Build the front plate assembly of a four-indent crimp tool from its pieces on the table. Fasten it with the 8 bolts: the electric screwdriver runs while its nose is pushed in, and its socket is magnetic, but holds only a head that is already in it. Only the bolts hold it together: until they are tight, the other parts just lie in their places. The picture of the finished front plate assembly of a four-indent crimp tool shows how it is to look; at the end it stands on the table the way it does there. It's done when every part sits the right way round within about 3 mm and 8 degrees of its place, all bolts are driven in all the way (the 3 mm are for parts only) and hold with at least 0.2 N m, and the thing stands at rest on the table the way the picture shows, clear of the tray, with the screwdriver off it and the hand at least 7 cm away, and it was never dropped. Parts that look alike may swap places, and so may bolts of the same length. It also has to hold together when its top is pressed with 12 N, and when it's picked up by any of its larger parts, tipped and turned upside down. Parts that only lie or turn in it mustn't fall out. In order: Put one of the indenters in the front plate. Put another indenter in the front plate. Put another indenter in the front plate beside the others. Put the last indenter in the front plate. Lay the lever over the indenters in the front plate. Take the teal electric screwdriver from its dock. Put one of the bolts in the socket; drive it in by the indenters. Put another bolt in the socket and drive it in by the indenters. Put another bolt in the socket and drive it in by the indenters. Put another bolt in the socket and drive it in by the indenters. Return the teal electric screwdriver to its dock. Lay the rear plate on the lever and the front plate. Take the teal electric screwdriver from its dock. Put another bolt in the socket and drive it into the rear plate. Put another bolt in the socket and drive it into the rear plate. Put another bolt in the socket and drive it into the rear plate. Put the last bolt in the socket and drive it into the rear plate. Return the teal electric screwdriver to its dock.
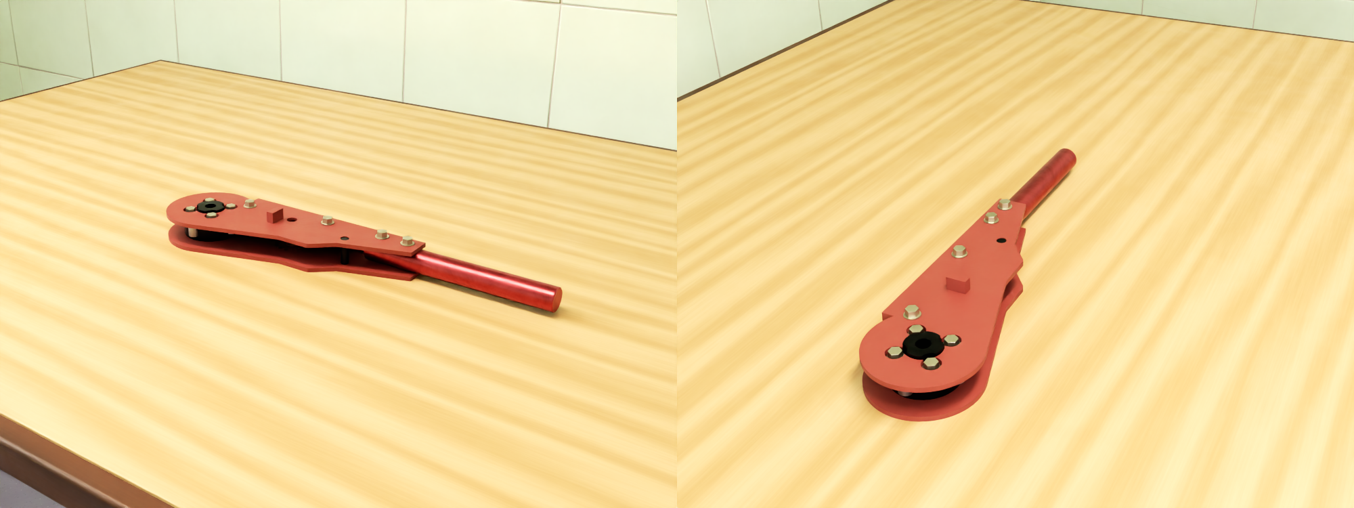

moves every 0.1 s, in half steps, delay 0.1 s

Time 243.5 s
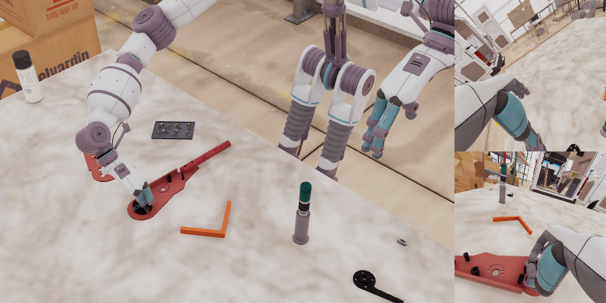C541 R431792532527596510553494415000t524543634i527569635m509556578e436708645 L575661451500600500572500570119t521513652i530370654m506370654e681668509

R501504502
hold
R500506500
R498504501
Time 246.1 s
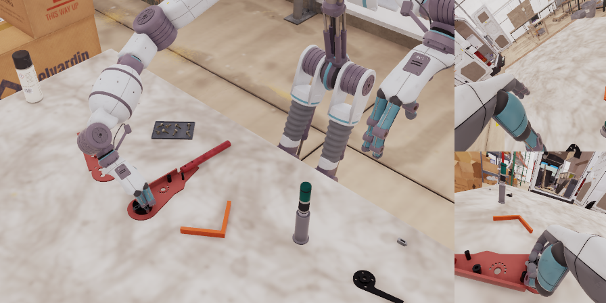C541 R431794533527596509553493415000t523544633i527570636m509556578e437709646 L575661451500600500572500570119t521514652i530370654m506370654e681668509

Ri501493496
hold
Rt502504499
hold
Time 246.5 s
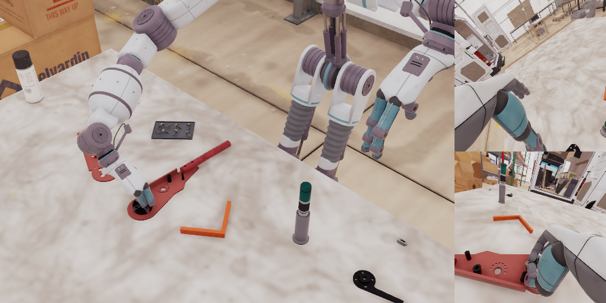C541 R431794533527596509553493415000t523544633i527570636m509556578e437709646 L575661451500600500572500570119t521513652i530370654m506370654e681668509

hold
hold
R501500502
R501496504
R500492504
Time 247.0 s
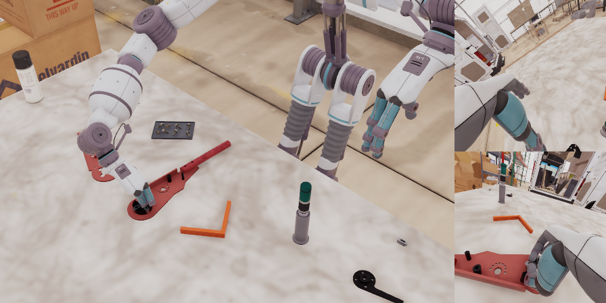C541 R431794533527596509553493415000t523543634i527570636m509556578e436709646 L575661451500600500572500570119t521513652i530370654m506370654e681668509

R499490503t502504498
R498490501
hold
Ri501495497
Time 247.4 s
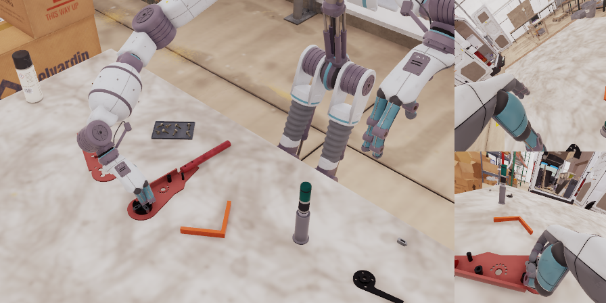C541 R431792533527596509553493415000t525542634i527569635m509556578e436708647 L575661451500600500572500570119t521513652i530370654m506370654e681668509

hold
Ri501496498
hold
R500498500
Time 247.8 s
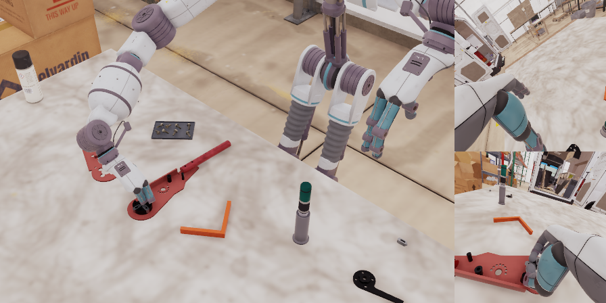C541 R431792533527596509553493415000t525542634i528568634m509556578e436708647 L575661451500600500572500570119t521513652i530370654m506370654e681668509

Rt500506497
hold
hold
hold
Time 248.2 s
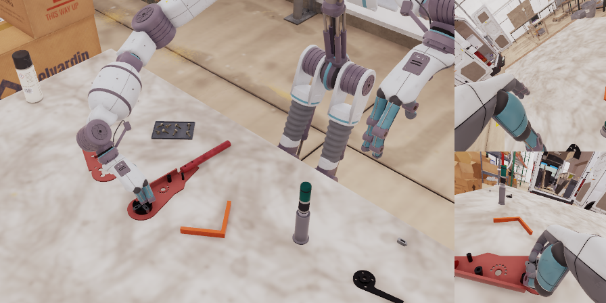C541 R431792533527596509553493415000t525542634i528568634m509556578e436708647 L575661451500600500572500570119t521514652i530370654m506370654e681668509

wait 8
Ri500497499
Rt500507496
Rt500508496i500495498
Ri501495498
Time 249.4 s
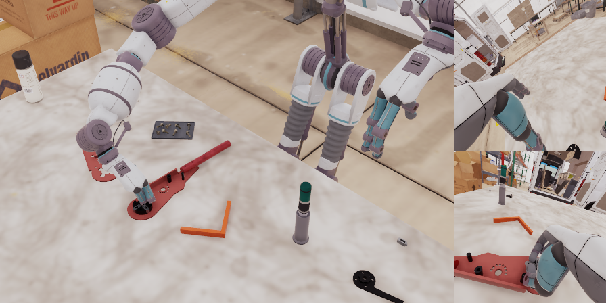C541 R431792533527596509553493415000t524542634i527569635m509556578e436708647 L575661451500600500572500570119t521513652i530370654m506370654e681668509

Rt501507497
hold
Ri501494497
hold
